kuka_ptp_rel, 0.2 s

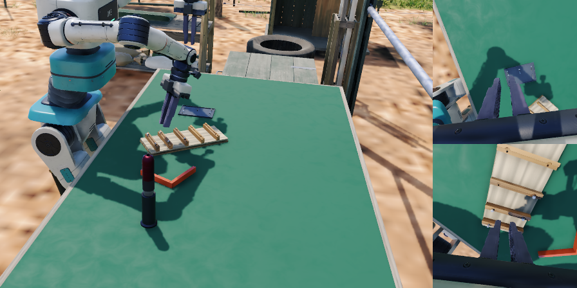R joints 102 22 -120 97 -72 79 24, 388 -143 853, -24 -19 -95, 68 -74 -2, 18. L joints 111 58 -92 113 107 -100 -40, 399 261 1046, 0 0 -100, 100 -10 0, 18. Torso joints 357. Base. Camera 729 -1654 1598, -9 88 -47, 99 13 6

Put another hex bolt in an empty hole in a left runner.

R: PTP_REL {A1 -0.34, A2 -0.92, A3 1.78, A4 2.81, A5 -3.75, A6 -4.73, A7 0.06}
